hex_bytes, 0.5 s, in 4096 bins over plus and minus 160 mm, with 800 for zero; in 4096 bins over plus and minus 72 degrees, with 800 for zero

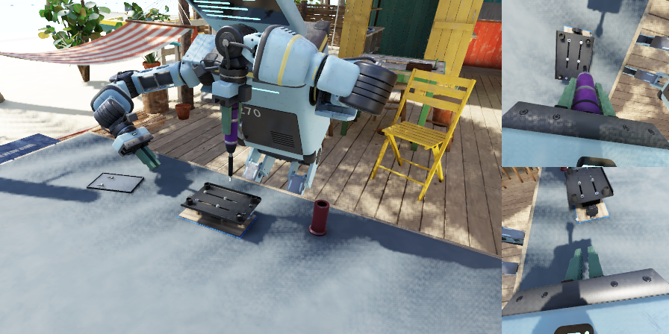R -280 481 897, 68 63 -37, -44 -5 -90, 11. L -39 307 790, -3 100 2, 47 0 88, 33. Base. Camera 566, 2 47 88, 100 -4 0

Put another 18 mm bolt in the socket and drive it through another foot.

35A90843685F3F2782D784AB8138B6800800800FF4800800800
